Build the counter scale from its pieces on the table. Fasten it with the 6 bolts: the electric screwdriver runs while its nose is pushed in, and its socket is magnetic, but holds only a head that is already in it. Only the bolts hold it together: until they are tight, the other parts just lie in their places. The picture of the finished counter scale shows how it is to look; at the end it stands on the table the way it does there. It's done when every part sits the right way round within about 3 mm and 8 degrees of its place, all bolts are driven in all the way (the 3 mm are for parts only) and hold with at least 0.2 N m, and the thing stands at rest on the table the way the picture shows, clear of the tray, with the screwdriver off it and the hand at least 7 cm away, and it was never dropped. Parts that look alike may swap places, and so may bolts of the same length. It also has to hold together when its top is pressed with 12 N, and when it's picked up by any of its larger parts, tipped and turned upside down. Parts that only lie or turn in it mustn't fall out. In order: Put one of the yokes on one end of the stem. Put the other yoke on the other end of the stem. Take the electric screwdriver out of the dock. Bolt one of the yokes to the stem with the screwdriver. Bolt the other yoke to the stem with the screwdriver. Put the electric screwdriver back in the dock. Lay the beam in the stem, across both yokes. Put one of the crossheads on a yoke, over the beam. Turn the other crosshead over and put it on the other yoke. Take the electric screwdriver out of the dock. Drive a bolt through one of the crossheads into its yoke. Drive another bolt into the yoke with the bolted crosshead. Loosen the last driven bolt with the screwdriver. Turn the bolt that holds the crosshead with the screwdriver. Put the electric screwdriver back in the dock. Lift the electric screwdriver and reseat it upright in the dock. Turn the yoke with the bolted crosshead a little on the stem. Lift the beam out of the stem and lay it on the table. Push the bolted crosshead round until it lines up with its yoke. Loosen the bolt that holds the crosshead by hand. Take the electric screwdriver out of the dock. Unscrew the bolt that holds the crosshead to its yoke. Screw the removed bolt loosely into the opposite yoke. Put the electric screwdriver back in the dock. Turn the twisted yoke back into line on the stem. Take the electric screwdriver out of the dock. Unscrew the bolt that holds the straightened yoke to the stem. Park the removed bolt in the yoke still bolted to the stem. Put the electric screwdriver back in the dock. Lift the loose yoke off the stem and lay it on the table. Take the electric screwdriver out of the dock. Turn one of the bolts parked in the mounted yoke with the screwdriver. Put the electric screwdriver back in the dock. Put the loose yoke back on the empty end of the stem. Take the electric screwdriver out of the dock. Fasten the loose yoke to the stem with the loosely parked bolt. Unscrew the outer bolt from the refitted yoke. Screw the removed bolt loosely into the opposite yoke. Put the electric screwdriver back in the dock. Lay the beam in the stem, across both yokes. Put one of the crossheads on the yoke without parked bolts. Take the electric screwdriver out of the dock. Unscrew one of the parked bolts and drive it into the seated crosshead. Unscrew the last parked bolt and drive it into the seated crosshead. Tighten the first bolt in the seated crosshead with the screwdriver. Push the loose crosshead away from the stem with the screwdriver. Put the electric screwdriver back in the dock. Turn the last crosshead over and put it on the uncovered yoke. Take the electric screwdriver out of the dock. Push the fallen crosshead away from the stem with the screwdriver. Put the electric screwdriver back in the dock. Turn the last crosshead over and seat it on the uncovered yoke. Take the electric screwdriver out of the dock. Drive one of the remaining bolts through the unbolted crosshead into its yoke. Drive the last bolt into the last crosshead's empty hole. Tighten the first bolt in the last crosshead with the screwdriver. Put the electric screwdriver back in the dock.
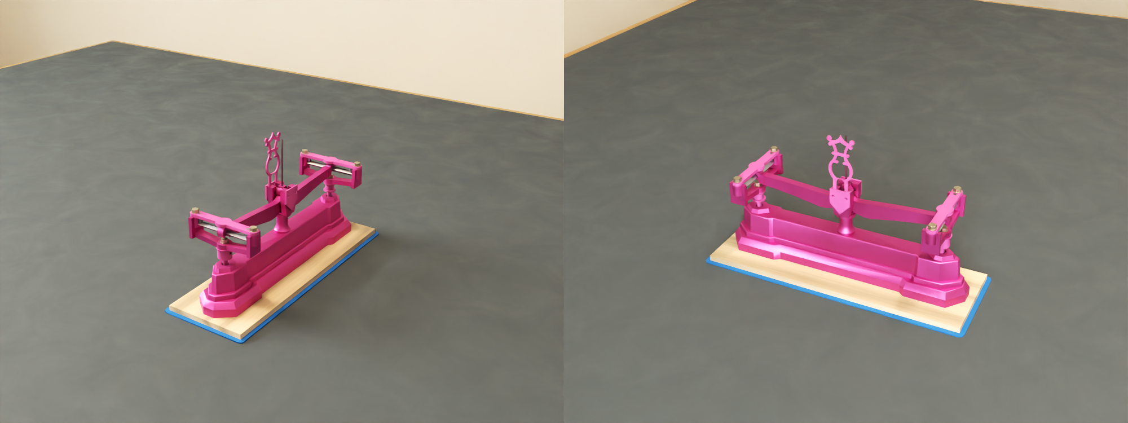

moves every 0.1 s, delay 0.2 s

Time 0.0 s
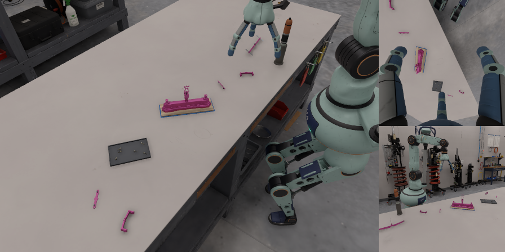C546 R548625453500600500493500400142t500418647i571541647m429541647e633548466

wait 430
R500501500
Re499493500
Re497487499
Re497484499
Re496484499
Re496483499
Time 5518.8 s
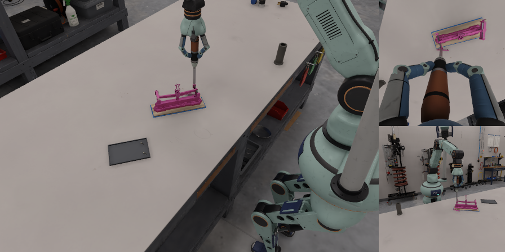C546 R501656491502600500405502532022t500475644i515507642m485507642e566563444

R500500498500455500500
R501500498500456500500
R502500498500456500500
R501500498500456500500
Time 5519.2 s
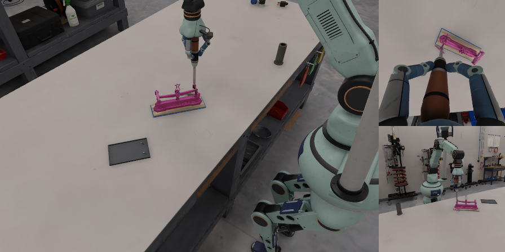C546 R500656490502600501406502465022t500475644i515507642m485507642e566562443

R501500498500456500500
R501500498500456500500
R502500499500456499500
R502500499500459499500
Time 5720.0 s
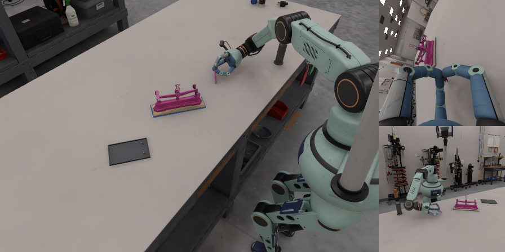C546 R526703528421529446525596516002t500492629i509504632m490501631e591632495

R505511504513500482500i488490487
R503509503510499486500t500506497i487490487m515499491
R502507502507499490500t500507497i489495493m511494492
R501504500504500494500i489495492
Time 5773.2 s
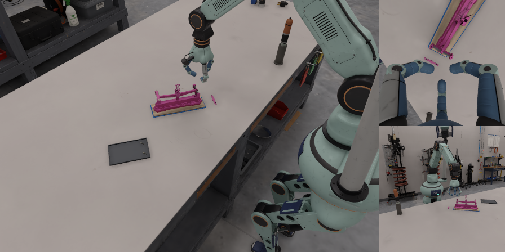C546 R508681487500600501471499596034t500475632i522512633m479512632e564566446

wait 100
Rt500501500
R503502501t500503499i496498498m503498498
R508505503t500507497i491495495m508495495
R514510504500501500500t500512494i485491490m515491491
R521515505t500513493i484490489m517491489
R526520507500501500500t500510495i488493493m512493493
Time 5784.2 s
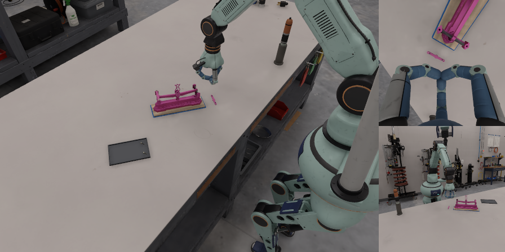C546 R522692491499600500474500596009t500486630i510505628m490505629e567567451

R510510502
R505504501
hold
hold
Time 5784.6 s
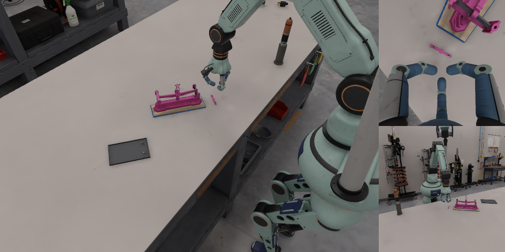C546 R528698493500600500475500597021t500481633i516509632m483509633e567568454

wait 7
R500501500
hold
hold
hold
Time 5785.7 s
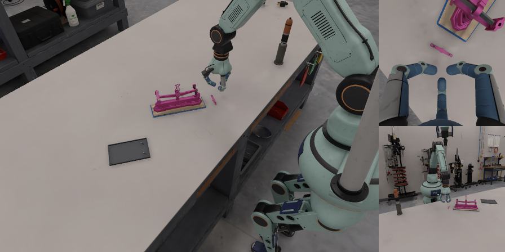C546 R528699493500600500475500597022t500481633i516509632m483510633e567569454

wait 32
R500501499
R499504496
R498508492
R497512487
R496515485
R496516484
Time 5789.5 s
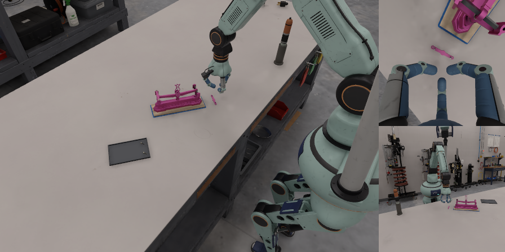C546 R527700491500600500474500597022t500481633i516509632m483510633e566569454

R496516484
R497515487
R498513490
R499511495
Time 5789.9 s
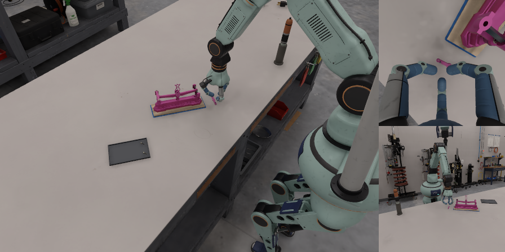C546 R526708483500600500474500597022t500481633i516509632m483510633e561573453

R500509499
R500506501
R500505501
R500504500
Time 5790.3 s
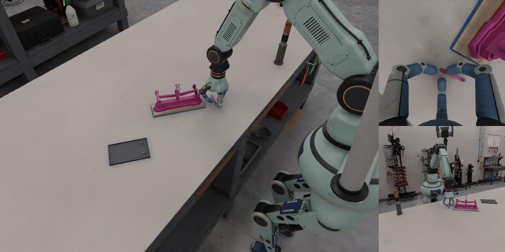C546 R525712482500600500474500597022t500481633i516509632m483510633e560575453

R500503500
R500502500
R500502500
hold
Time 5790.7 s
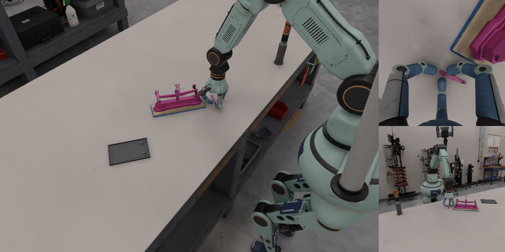C546 R525714482500600500475500597022t500481632i516509632m483510632e559576454

Rt500499500
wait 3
Rt500500501
Rm501500501
Rm500500501
Rt500502500i497499499m503498499
Rt500502499i496498498m504498498
Rt500502499
Rt500502499
Ri499499500
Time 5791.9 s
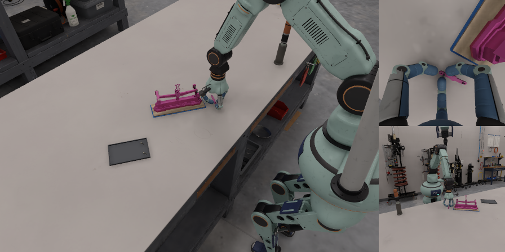C546 R525714482500600500475500597015t500483631i513507631m487508631e559576454

Ri499499500m501499500
Rt500501500i499499500
Rm501499500
Ri499500500m501499500
Rt500501501
Ri499499500
Rt500501500i499499500m501500500
Rt500501500i499499500
Rt500501500m502499500
Rt500501500i498500500
Rt500501500
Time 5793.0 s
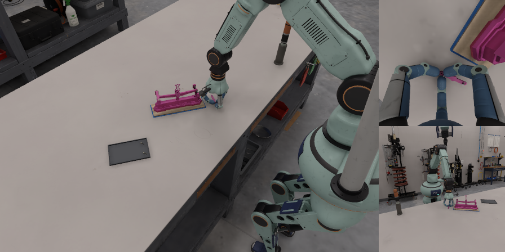C546 R525714482500600500475500597010t500487631i511506631m489506631e559576454

Rt500501500i498499499
hold
hold
hold
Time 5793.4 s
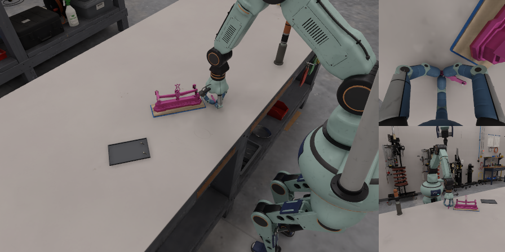C546 R525714482500600500475500597008t500488631i511505631m489506631e559576454

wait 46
R500500500t500503499i495498497m505498497
R500499500t500506496i490495493m510495493
R500497501498501500500t500508495i488494491m512494491
R498495501496504500500
R496493501492508499500t500506496i487496491
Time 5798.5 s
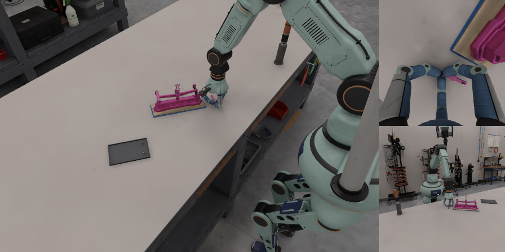C546 R525714482500600500475500597007t500489630i511504631m489505631e559576454

R493491501487512498500t500504497
R492489502483516498500m513495491
R492489504482517499500t500503498
R492491505481517500500i487498491
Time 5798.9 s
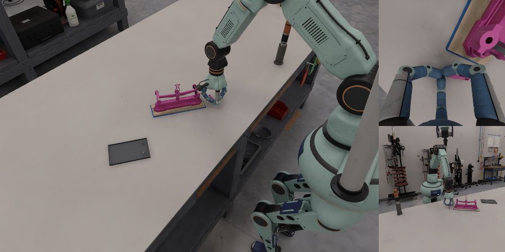C546 R524711482501599488486512598004t500492629i511502630m489505631e560578456

R492492506481517502500
R493493506482517503500i486500491
R494493507482517504500
R495493508482517506500
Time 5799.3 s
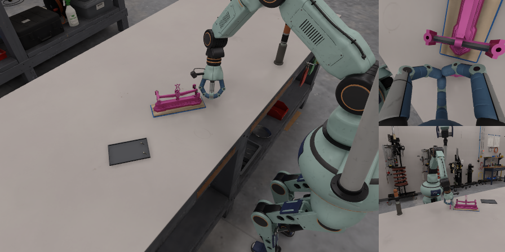C546 R520706483495592462511539591004t500492629i511502630m490505631e562584464

R496494508482517507500i486501492
R498494509483517507500
R500495510483517508500
R501495510484517510500t500503498i486502492
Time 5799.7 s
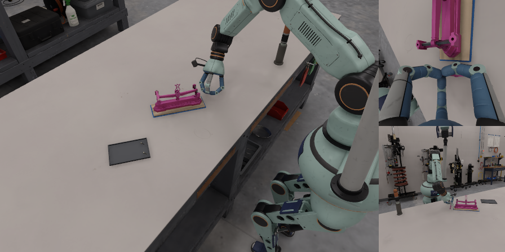C546 R516702486473575440531566569004t500492629i511502630m490505631e568593475

R502496510484516511500
R504496509484515512500i485502492m512494490
R506497510484513514500
R507499510483510515500
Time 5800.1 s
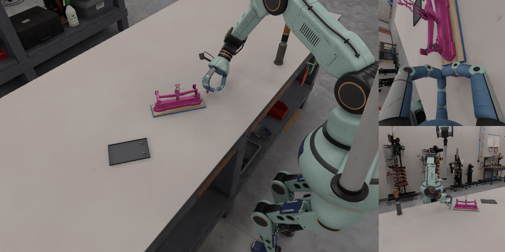C546 R516699490448554434534584542003t500493629i510502630m490505631e574600482

R508501510483507516500i489497492m512495490
R508501508485504516500m513497491
R507501506488501513500
R504500503492500508500m512498492
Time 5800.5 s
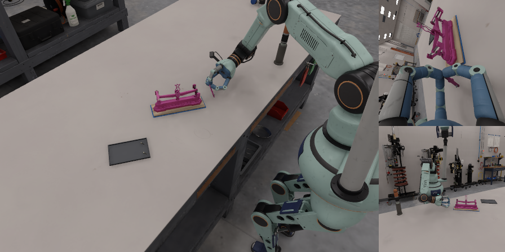C546 R519698495430523433517597515002t500494628i509504630m489501630e580615490

R502500501
R500500500499500501500
hold
hold
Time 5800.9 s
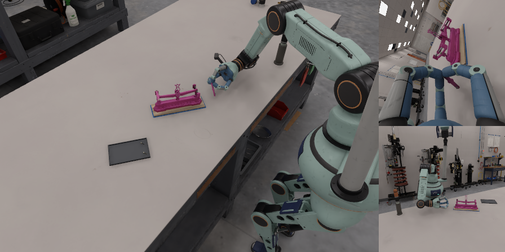C546 R520697496428509431507600506002t500493628i510503630m489501630e581621491

hold
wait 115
R502501502
R504501504
R507501506
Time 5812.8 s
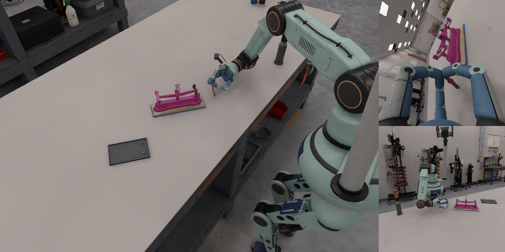C546 R520698496428509431507600506002t500493628i510503630m489501630e581621491

R509501508
R510501509
R511501510
R511502511
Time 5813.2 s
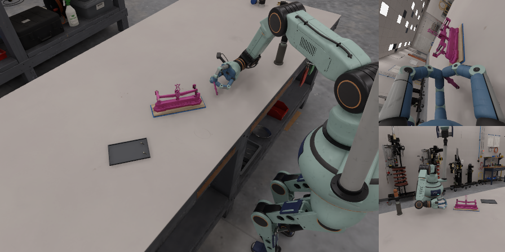C546 R524698499428509431507600505002t500493628i510503630m489501630e584623492

R510502510
R509501509
R510501509
R510502509
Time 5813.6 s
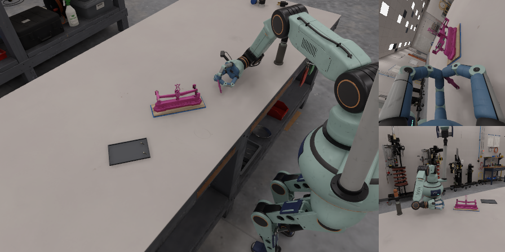C546 R528699504428509431507600505002t500493628i510503630m489501630e587626494

R509503508501500500500
R508503508502500498500
R508503508503500497500
R508505508505500495500
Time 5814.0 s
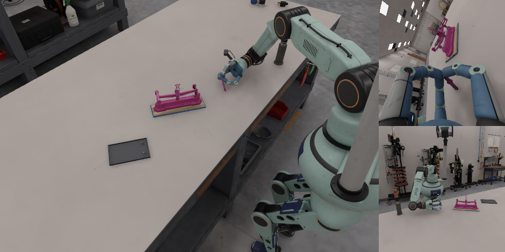C546 R532700508428511431508599507002t500493628i509503630m489500630e590628495

R508507507508500492500t500505499i487495492m514499492
R507508505510500489500m514499492
R506506505512500487500t500505497
R506507505513500486500t500506497i490494492m513496492
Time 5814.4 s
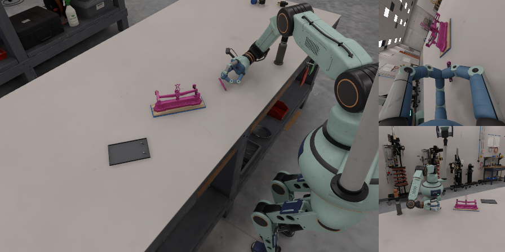C546 R536703511430526433519597518000t500494629i506504630m491501630e591622495

R498497498495500505500i490493492
hold
Rt500507496i489493491m514496491
hold
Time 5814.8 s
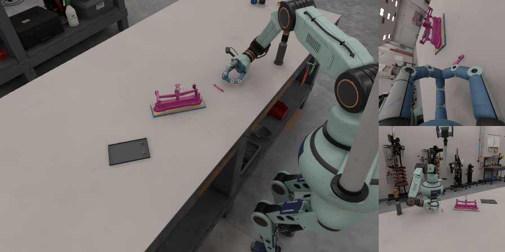C546 R536703511430527433520596518000t500494630i505504630m491501630e591622495

hold
Rt500507495
Rm514495490
hold
R502503502506500494500
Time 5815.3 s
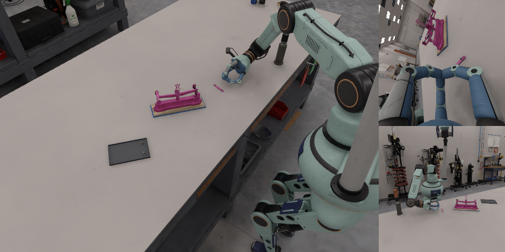C546 R536703511430527433520596518000t500494630i505504631m492501631e591622495

R505508505515500484500
R506510506518500481500
R505510505515500485500
R503509503511499489500
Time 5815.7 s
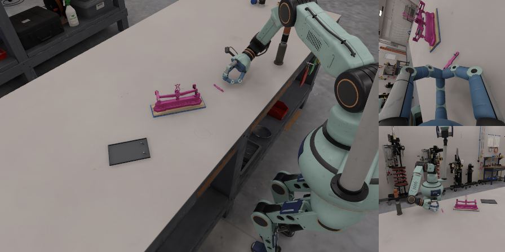C546 R538706513437549440536587534000t500494630i505504631m492501631e590611493

R502507501507499492500
R501504500504500495500
R501501500
hold
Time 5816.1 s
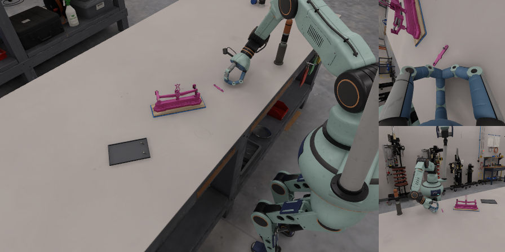C546 R539710514444563446546577544000t500494630i505504631m492501631e588605491

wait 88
Rt500509494i487492489m516494489
R499498500t500514489i481488480m522491480
R499495500t500513489i481488481m521491481
R500491500t500507494i489492489m514495489
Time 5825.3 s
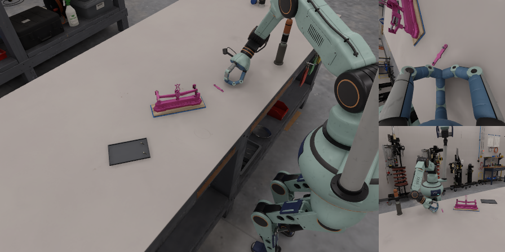C546 R539710514444564447546577544000t500494630i504504631m492502631e588605491

R500488500502499500500t500494501i504501499m500503499
R499486500504496501500t500488503i511504502m493507502
R498486500507491502500t500489503i511505502m493507502
R497489499512485503500t500492502m493505502
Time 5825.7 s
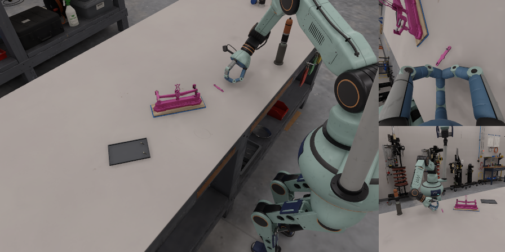C546 R539705514445565447545576547004t500489631i508505631m491504631e588600489

R495491499516481505500
R493494499518477506500
R493496499519474506500i501501500m499501500
R493498499519473505500
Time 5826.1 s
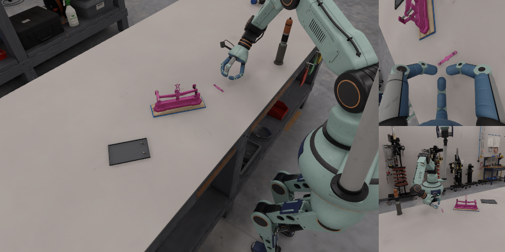C546 R538701514453572449527567569020t500481633i516509633m484509633e586596487

R494497498519473505500
R493497498518472506500
R493496499517471506500
R493497499516471505500
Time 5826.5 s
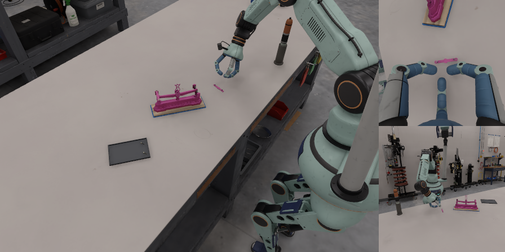C546 R535700513468583455482541589022t500481633i516510633m483509633e580590481

R494497498515470504500
R494498498515470504500
R493498498514470504500
R493498499513469504500
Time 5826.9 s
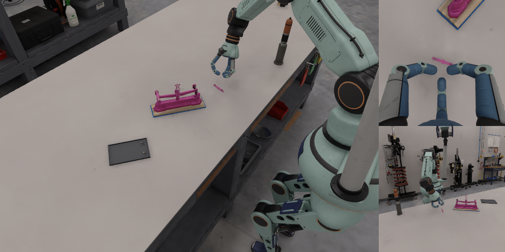C546 R532699513480591464440518578022t500481633i516510633m483509633e576586476

R493499498512469504500
R493499498512469503500
R493499498511469502500
R494499499510469502500
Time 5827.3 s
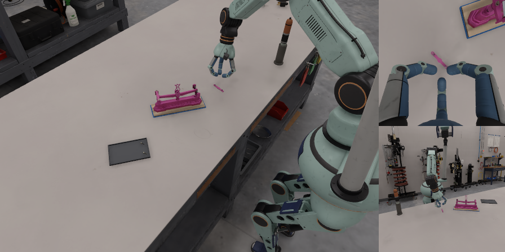C546 R530699512487595473413502549022t500481633i516510633m483509633e573583473

R494499499510468502500
R494499498510468501500
R494500498509468500500
R494500498509467500500
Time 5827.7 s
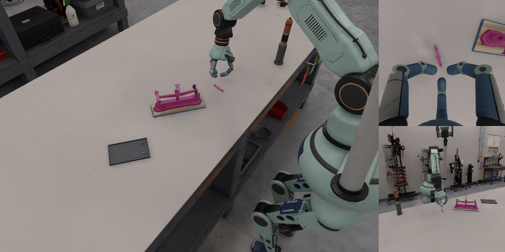C546 R527698512495599485400495495022t500481633i516510633m483509633e569580467

R495500498508469500500
R496499498507473500500
R497500498505478500500
R497500499503484499500
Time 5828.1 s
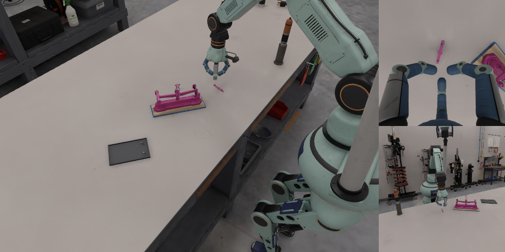C546 R525698511499600496413498450022t500481633i516510633m483509633e567578464

R498500500502491499500
R499500500501496500500
hold
hold
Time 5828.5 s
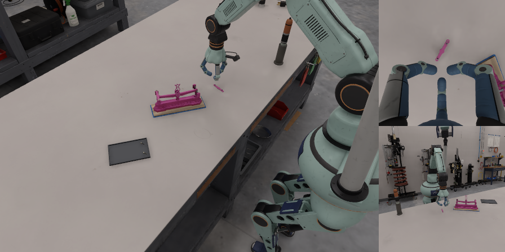C546 R524698511500600500423500436022t500481633i516510633m483509633e566577462

hold
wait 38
R501501499500503500500
R502502499500506500500
R502503498500511500500
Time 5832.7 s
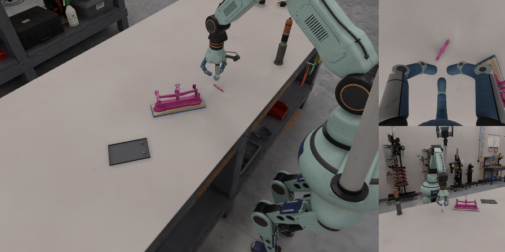C546 R524699511500600500422500438022t500481633i516510633m483509633e566577462

R503504497500515500500
R504504497500517500500
R504504497500518500500
R504505497500518500500
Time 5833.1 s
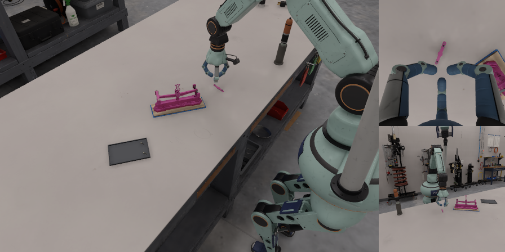C546 R526700510500600500411500455022t500481633i516510633m483509633e566577462

R504505497500518500500
R504505497500518500500
R504504497500518500500
R504504497500518500500
